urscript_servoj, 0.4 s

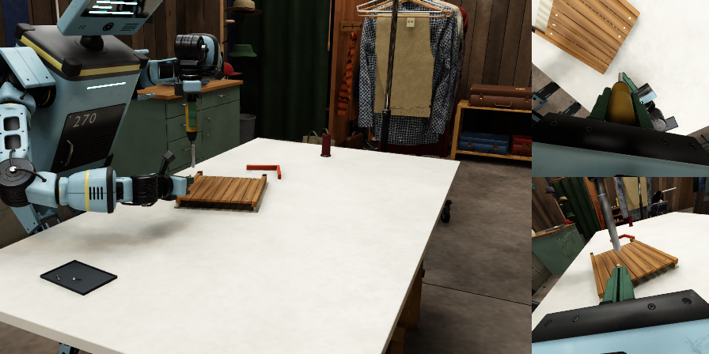R joints 69 38 -57 89 134 -51 95, 505 -49 873, -3 99 -16, 100 3 0, 2. L joints 125 5 -79 77 95 -103 -66, 508 -30 1047, 0 0 -100, 65 -76 0, 34. Torso joints 400. Base. Camera 1361 -1259 1328, -43 86 -29, 89 45 2
servoj([1.2018, 0.6584, -0.9925, 1.5516, 2.3366, -0.8923, 1.6537]) # right
rq_move(251) # right
servoj([2.1885, 0.0795, -1.3830, 1.3404, 1.6659, -1.7946, -1.1503]) # left
rq_move(176) # left
set_torso([0.400])
set_base([0.000, 0.000, 0.0000])

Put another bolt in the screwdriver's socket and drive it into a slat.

servoj([1.2017, 0.6594, -0.9925, 1.5543, 2.3359, -0.8910, 1.6558]) # right
rq_move(254) # right
servoj([2.1812, 0.0621, -1.3831, 1.3435, 1.6618, -1.7900, -1.1343]) # left
rq_move(198) # left
set_base([0.000, 0.000, 0.0001])
